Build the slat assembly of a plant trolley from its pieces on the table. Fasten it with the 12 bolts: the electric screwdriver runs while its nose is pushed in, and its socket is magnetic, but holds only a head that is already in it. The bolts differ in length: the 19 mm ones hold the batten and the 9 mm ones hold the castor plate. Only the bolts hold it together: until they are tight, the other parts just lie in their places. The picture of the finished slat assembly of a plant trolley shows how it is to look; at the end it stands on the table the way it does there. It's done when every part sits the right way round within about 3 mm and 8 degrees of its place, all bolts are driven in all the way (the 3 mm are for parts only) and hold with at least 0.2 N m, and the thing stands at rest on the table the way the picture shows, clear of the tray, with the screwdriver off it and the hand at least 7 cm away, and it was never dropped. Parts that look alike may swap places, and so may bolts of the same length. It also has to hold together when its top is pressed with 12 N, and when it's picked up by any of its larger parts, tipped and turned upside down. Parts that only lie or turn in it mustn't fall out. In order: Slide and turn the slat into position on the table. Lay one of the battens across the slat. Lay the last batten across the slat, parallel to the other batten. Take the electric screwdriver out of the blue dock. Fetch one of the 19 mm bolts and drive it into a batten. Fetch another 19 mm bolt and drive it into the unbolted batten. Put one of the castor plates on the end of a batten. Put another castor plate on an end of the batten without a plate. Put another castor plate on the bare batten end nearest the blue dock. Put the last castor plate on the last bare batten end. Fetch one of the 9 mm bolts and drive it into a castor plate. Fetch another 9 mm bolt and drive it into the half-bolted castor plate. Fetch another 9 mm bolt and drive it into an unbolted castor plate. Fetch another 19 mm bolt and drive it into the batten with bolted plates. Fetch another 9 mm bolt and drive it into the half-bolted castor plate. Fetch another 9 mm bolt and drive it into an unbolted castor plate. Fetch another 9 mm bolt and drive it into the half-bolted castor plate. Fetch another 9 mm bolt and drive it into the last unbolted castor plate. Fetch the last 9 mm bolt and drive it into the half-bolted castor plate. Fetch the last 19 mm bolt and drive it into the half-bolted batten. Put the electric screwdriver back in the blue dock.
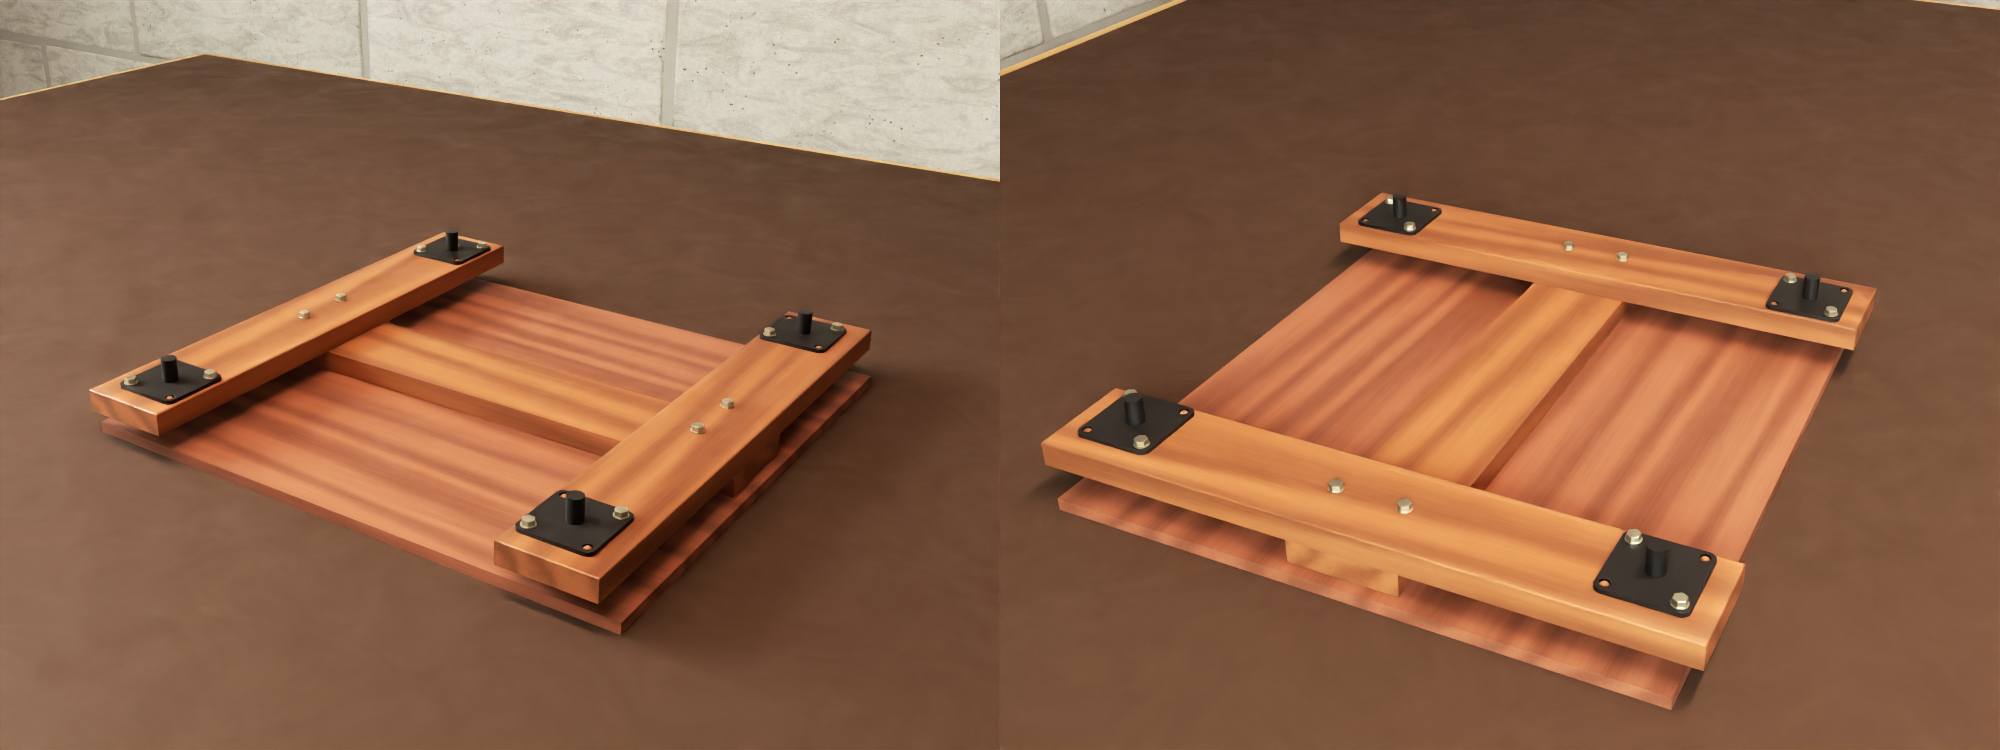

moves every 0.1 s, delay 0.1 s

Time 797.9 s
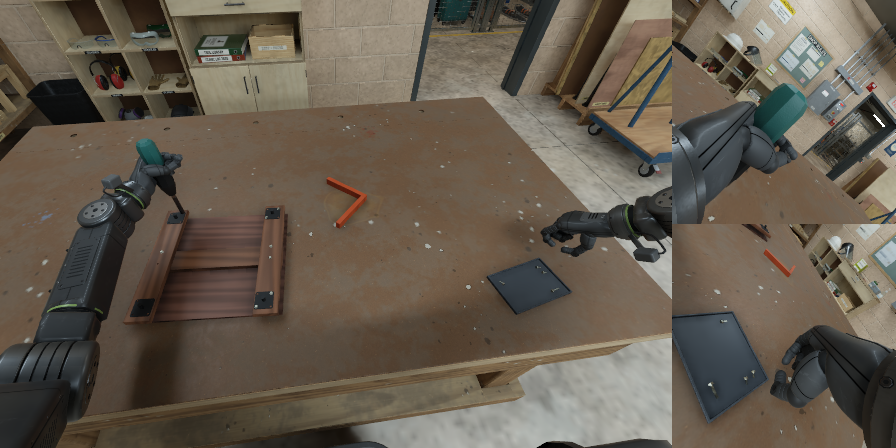C549 R620635347499600500427499569004t515528590i515551592m505537562r492534555l483533550e623560268 L414604393581501559559509420000t511463596i518477595m506467564r492468564l481469562e411604276

L497504498i505519481
L497503497
Li505519482
L498503496i504518483
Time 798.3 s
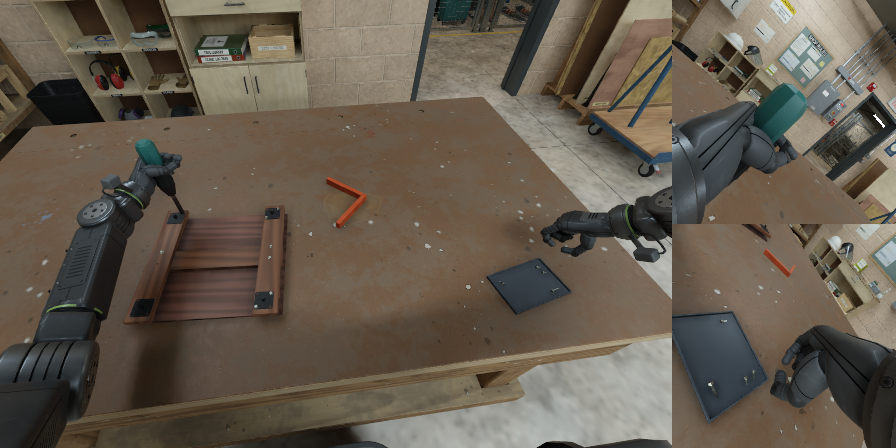C549 R620635347499600500427499569004t515528590i515551592m505537562r492534555l483533550e623560268 L414605393581500559559508420000t511463596i518477595m506467564r492468564l481469563e411604276

hold
L499504496i505519481
L500504497
hold
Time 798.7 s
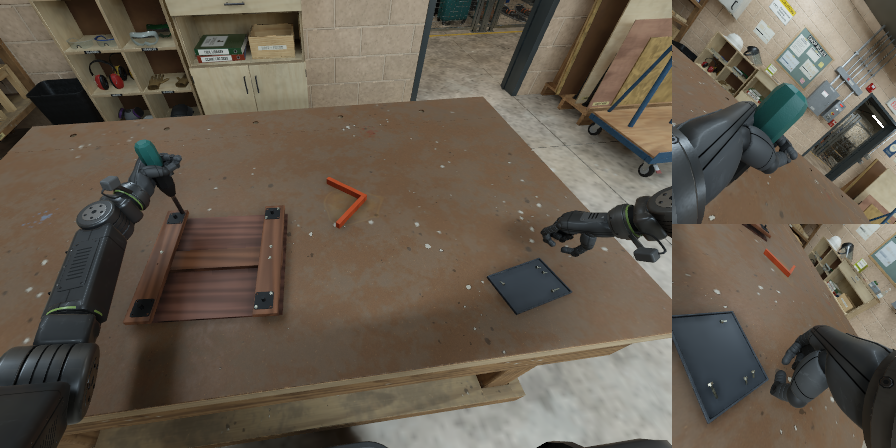C549 R620635347499600500427499569004t515528590i515551592m505537562r492534555l483533550e623560267 L414605393581500559559509420000t511463596i518477595m506467564r492468564l481469563e411605276

Li504518483
hold
hold
Li505519481
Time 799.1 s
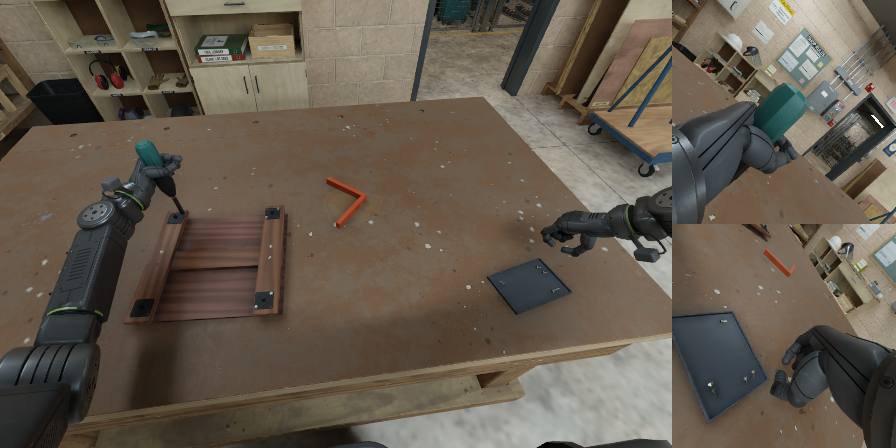C549 R620635347499600500427499569004t515528590i515551592m505537562r492534555l483533550e623560267 L414605392581500559559510420000t511463596i518477595m506467564r492468564l481469563e411605276

Le539513513
hold
L499506500i504518482
L499506501i504518483
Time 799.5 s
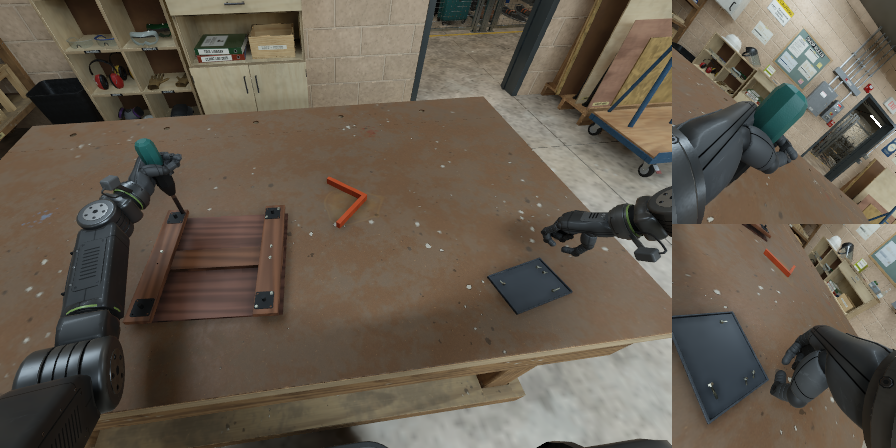C549 R620634347499600500427499569004t515528590i515551592m505537562r492534555l483533550e624560267 L414604392581500559559510420000t511463596i518478594m506467564r492468564l481469562e417607277

L499503500
hold
L499503499t507483493i505519481
L500504499
